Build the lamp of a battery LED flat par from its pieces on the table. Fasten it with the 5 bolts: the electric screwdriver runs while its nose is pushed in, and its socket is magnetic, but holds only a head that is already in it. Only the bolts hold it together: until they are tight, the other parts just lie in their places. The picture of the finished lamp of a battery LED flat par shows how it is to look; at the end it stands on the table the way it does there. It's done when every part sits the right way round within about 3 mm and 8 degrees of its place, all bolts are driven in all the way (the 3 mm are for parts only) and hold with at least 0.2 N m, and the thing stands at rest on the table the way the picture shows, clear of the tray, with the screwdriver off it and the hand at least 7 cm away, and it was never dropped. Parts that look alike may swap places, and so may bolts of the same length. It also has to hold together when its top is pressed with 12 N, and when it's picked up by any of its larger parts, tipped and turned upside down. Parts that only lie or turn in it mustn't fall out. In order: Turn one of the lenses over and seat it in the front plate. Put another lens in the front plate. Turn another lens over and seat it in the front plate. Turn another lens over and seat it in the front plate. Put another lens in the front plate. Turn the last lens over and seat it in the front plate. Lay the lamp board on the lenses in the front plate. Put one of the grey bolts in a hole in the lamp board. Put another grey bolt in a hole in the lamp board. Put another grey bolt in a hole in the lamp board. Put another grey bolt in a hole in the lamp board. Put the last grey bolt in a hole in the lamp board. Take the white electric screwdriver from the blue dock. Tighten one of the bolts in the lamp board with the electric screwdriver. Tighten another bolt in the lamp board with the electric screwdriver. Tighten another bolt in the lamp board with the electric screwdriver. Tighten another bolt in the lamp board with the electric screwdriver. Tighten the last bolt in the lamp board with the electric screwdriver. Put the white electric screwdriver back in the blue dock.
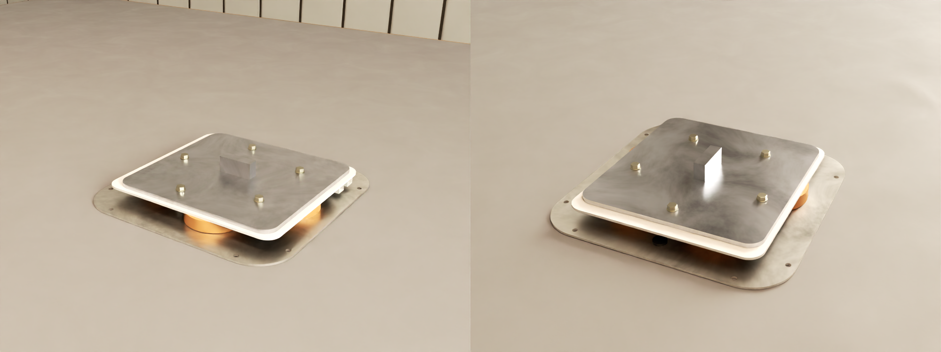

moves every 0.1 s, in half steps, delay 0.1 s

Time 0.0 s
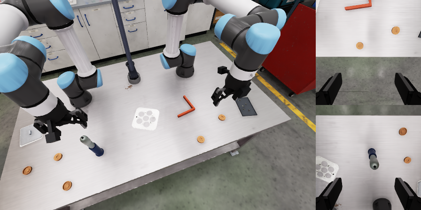C555 R414622308500600499405499468085 L565627340500600500595500532086

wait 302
R500500500500500500470
R493508500
R481520500
R464536502500504500500
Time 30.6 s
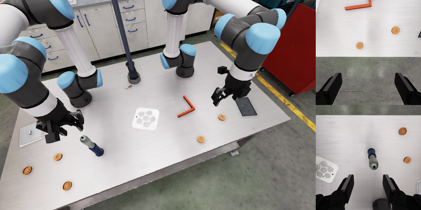C555 R413623308500600499405499468056 L565627340500600500595500532086

R448550501500506500500
R439562500500508500500
R432570501500512500500
R429572501499512502500
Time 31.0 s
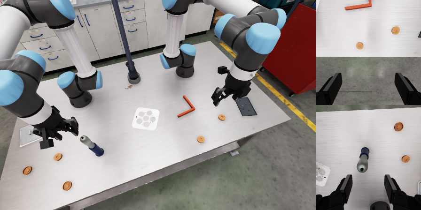C555 R401635308500600500404500473055 L566627340500600500595500532086

R428570503499512502500
R426570502499512502500
R426570502497514501500
R427570500499514502500
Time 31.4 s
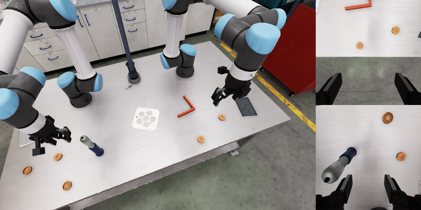C555 R385651309500600500402500482055 L565627340500600500595501532086

R429570501499512502500
R427572500499512502500
R426574502499512502500
R426572502499512502500
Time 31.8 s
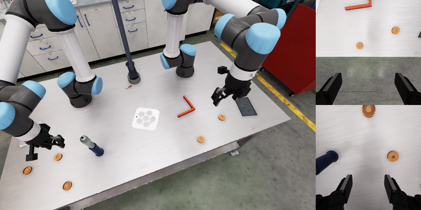C555 R369666309500600500400500492055 L565627340500600500595501532086

R427572500499512502500
R430572500499510502500
R436568501499508502500
R450564502499506502500
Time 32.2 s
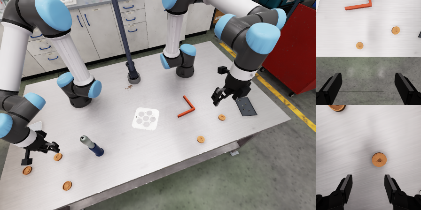C555 R354682309500600500400500500055 L565627340500600500595501532086

R467558501
R484548500
R496536500
R500520500
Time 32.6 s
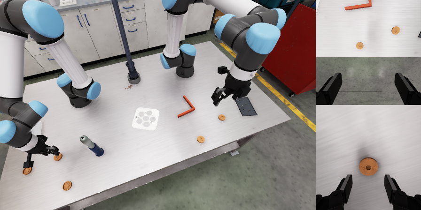C555 R347694309500600500400500502055 L565627340500600500595500532086

R500508500
hold
hold
hold
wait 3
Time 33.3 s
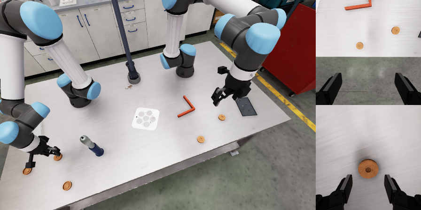C555 R347696309499600499400499502055 L565627340500600500595500532086

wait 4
R500504500
R500516500
R500526500
R500530500
R501528498
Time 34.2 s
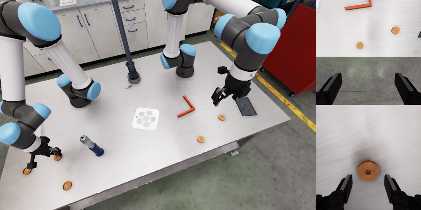C555 R347699309499600500400499502055 L565627340500600500595500532086

R501522498
R500514500
R500508500
R500504500500500500475
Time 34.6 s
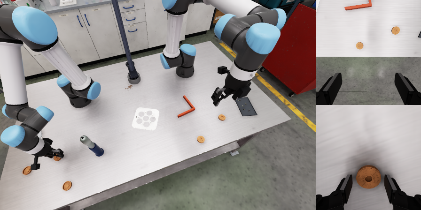C555 R347704309499600499400499502055 L565627340500600500595500532086

hold
hold
hold
hold
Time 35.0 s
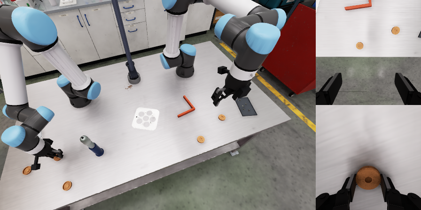C555 R347704309499600499400499502042 L565627340500600500595500532086

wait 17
R500498500 L497500501500500500470
R502484501 L484504500498500503500
R505464499 L465508500494502506500
R523446488501500498500 L449512499488504512500
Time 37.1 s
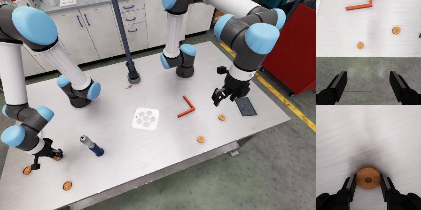C555 R348703309499600499400499502042 L564627340499600499595502532057

R544438478506500494500 L440514499481506519500
R567446466512500488500 L440516499477508523500
R583458459519500481500 L443516498474508524500
R586466459524500475500 L444516499474506524500
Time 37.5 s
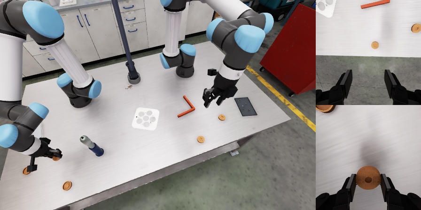C555 R357691304503600503400503502042 L552630340487598487595516527056

R582470461525500471500 L444514499473506526500
R579470462525500471500 L445512497473508526500
R579470462525500471500 L447514498474508524500
R582470465528502470500 L447514498474506524500
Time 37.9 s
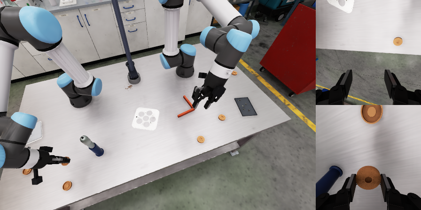C555 R375684296521596520402520504042 L540633339469590470591537517056

R583470471528502470500 L446512500471506525500
R583470478526500469500 L446514500471506525500
R584468485526500469500 L444512499472506523500
R586468494528502470500 L444512499472506523500
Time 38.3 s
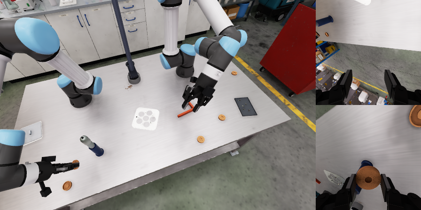C555 R393677290539584538408538510042 L528636339453576455584554503056

R586466501527502472500 L444512499471506525500
R584468511525500471500 L445514497469504524500
R585466519526500469500 L447514498470504522500
R582466527528500470500 L446514500470506522500
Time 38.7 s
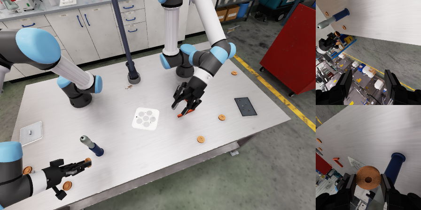C555 R412669291554566552417553518042 L516639338441557443575565488056

R579466532528500470500 L446512500470504522500
R578468538528502470500 L446512500469504524500
R575468543528502470500 L444512499469504524500
R572468546528500470500 L447512498469504524500
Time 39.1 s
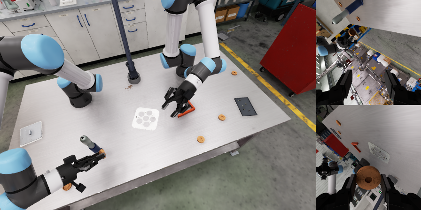C555 R430662298565542563429564530042 L504641338433535434565571471056

R574468547528500470500 L444516499470504522500
R577466551527500472500 L439518500471504520500
R578466552526500473500 L434516497474504519500
R575470550520502479500 L436514489482504515500
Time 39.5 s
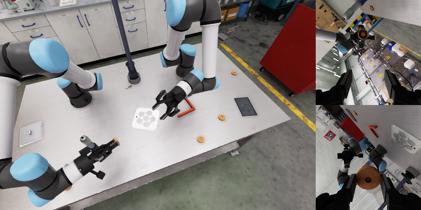C555 R446654309571516569443570542042 L492644338429511431554571456056

R567478548514502485500 L443510482489502510500
R557486541 L457506479
R545492537 L472502481
R533496530 L487500487
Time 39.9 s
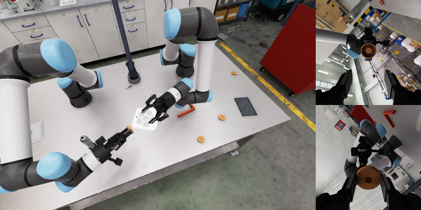C555 R461649320572501569451571550042 L480646335428500431549571449056

R526500523
R514502511
R504500505
hold
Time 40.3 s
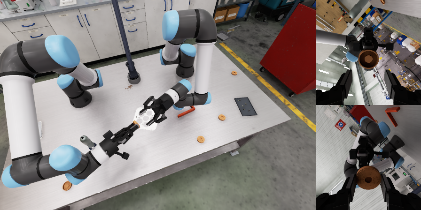C555 R466649325572501569451571550042 L478646333427500431549571449056

hold
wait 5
L498500499
L489502491
L481502486
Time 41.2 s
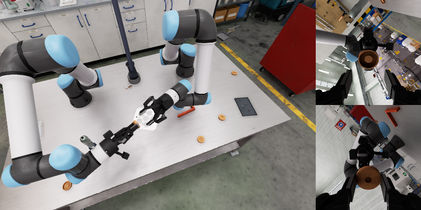C555 R466648325572501569451571550042 L478646333427500431549571449056

L476502481
L476504481
L481502486
L487500490
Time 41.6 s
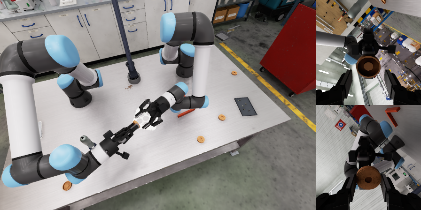C555 R466648325572501569451571550042 L473647329427500431549571449056

L492500493
L498500496500500500475
hold
L500500500
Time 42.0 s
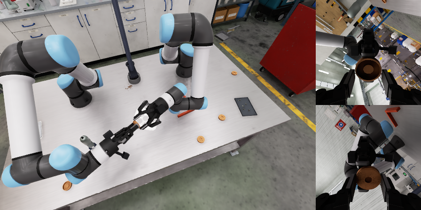C555 R466648325572501569451571550042 L471647328427500431549571449042

hold
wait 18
R500500500500500500514
R500500500500500500513
hold
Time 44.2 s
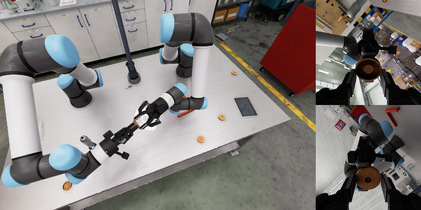C555 R466648325572501569451571550057 L471647328427500431549571449042

hold
hold
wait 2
R492500490
R479502478
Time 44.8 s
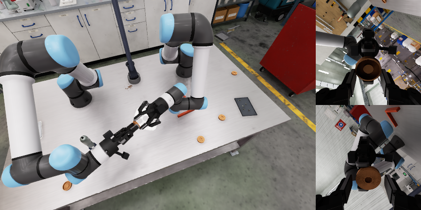C555 R466648325572501569451571550055 L471647328427500431549571449042

R459504463
R443504451
R431510444498500503500
R426520448492498509500
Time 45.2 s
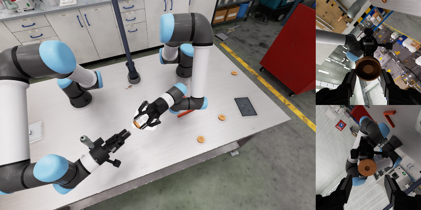C555 R456649316572501569451571550055 L471647328427500431549571449042

R429526455486498515500 L500508507504500500500
R436528463479500523500 L499520518513500498500
R442530469476500528500 L500528523521498496500
R447528472476500528500 L501530526528498496500
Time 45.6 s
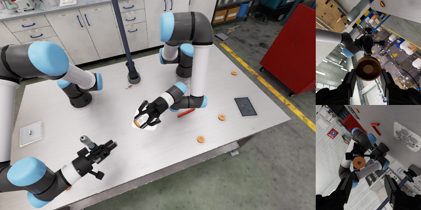C555 R441655306571518568442570542055 L471650330428504431549574453042

R448530471473500528500 L502530524535496496500
R447530472473500528500 L503526523536496494500
R445530471473500528500 L503524523536494494500
R447530472473500528500 L501524522536492494500
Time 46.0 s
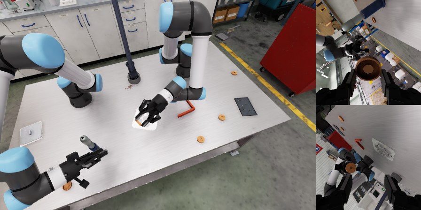C555 R429662300565543562429563530055 L472656335429523433551582474042

R447528472472500530500 L501524522535492493500
R448528473472500530500 L504524521535490493500
R447526472472500530500 L503524523535490493500
R447526472473500528500 L501524522535488493500
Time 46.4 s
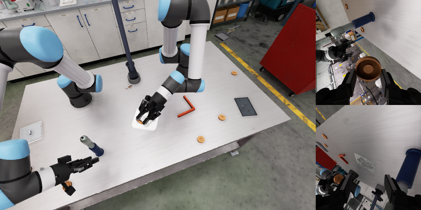C555 R417668293554567552417552519055 L472661340435542437555584499042

R445528471473502528500 L502522520533486492500
R443528470473502528500 L501522522533486492500
R443528470472500530500 L501522522533486492500
R446526470473500528500 L504522521531486491500
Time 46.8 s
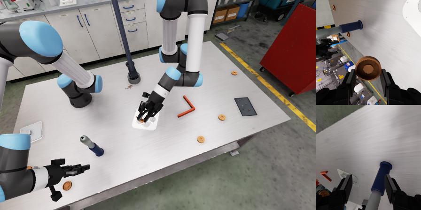C555 R404674286539584537408538511055 L472667345443560444557578525042

R446526470473500528500 L503522523531484491500
R445528471473500528500 L503522523530482490500
R447526472472500530500 L503520523531482488500
R448526471473500528500 L504522521531482488500
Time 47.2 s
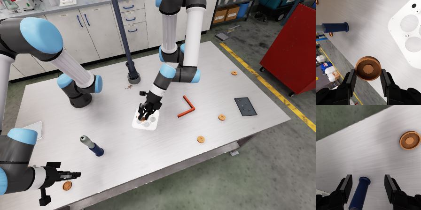C555 R392680279521596520402520506055 L472672349453575453557566549042

R442528469474500527500 L502522520528480489500
R435534468477500526500 L501524522526480488500
R445538471483500520500 L501522522526480488500
R460546478488500512500 L504522521524478487500
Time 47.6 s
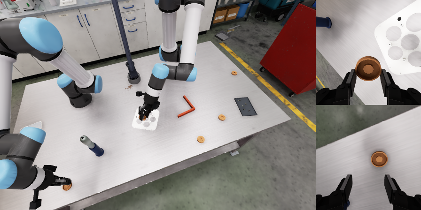C555 R379687272503600503400503504055 L473677354466587464553549569042

R476546485 L504520521524478487500
R490538494 L503522523524478484500
R498522499 L503522523524478484500
L504522521522476483500
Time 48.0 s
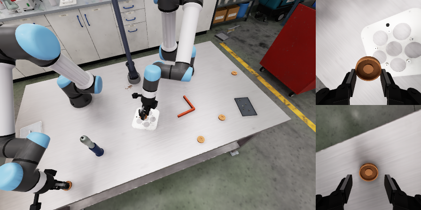C555 R374695270500600500400500504055 L473682359481595477544529585042

L503522523521476485500
L503522523519476484500
L502526524519478484500
L503530525518478483500
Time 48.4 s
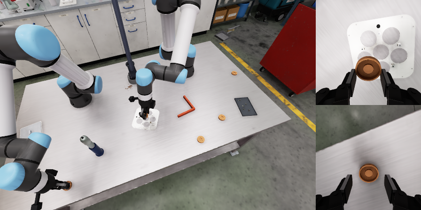C555 R374696270500600499400500504055 L474687364495599490530511595042

L502538524513484487500
L501546522508490491500
L500544512
L500538504
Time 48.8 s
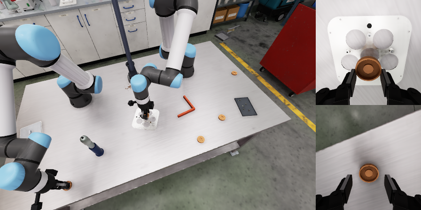C555 R375696270500600499400500504055 L474696369505600499520500598042

L501524503
hold
L500498500500500500500
hold
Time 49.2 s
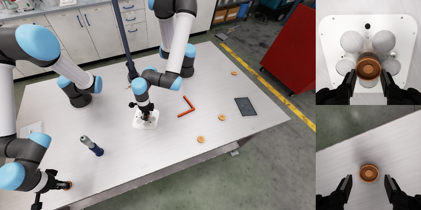C555 R374696270500600499400500504055 L475700369505600499520500598042

hold
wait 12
L500502500
L497508501
L496514500499500497500
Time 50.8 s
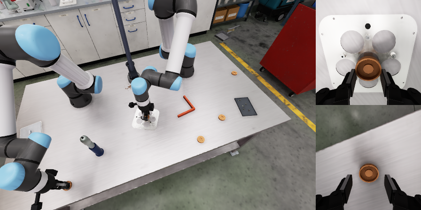C555 R374696270500600499400500504055 L474700369505600499520500598042

L497516501
L500514500
L500508500
L500504500
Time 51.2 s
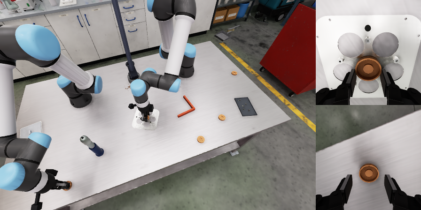C555 R375696270500600499400500504055 L474704369506600499520500598042

L500502500
L498502499
L497502501499498502500
L497502501501498503500
L497504501502500504500
